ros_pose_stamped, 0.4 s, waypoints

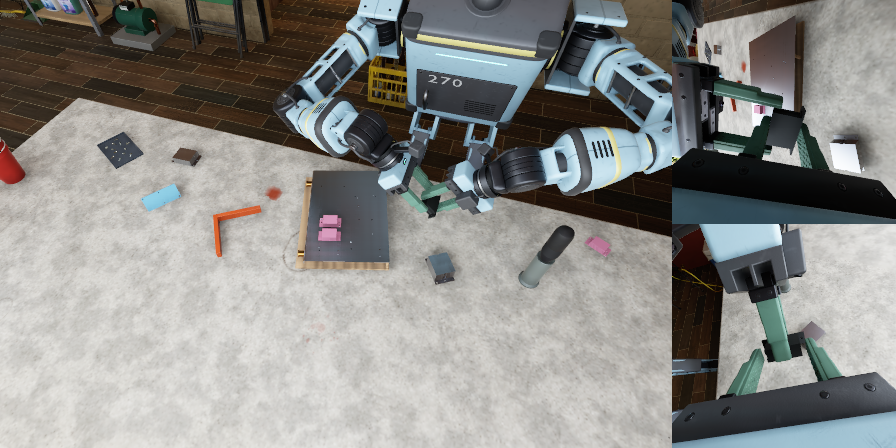R 501 -16 181, 1 70 -71, 100 0 1, 59. L 500 3 170, 0 -71 -71, 0 71 -71, 37. Base. Camera 1098 9 857, -55 -23 -81, -34 94 -3
right_pose: {position: {x: 0.5014, y: -0.0162, z: 0.1810}, orientation: {x: -0.654, y: -0.654, z: -0.272, w: 0.267}}
right_gripper: {position: 0.0585}
left_pose: {position: {x: 0.4999, y: 0.0035, z: 0.1705}, orientation: {x: 0.002, y: 0.924, z: -0.382, w: 0.002}}
left_gripper: {position: 0.0365}
base: {forward: 0.0000, left: 0.0000, turn_left: 0.000}

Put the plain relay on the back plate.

right_pose: {position: {x: 0.5009, y: -0.0073, z: 0.1718}, orientation: {x: -0.654, y: -0.654, z: -0.272, w: 0.267}}
left_pose: {position: {x: 0.4999, y: 0.0033, z: 0.1706}, orientation: {x: 0.002, y: 0.924, z: -0.382, w: 0.002}}
left_gripper: {position: 0.0265}
base: {forward: 0.0000, left: -0.0002, turn_left: 0.000}
